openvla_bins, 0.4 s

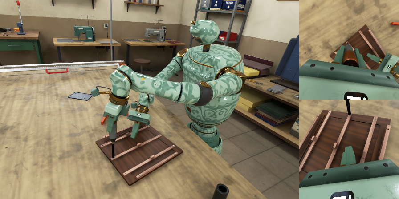R -81 181 880, -30 91 -28, -94 -22 28, 0. L -148 104 691, -29 83 48, 23 -43 88, 30. Base. Camera 598, 8 -89 -45

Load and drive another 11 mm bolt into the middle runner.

128 128 128 128 128 128 0 128 127 129 128 128 128 1 128 128 128
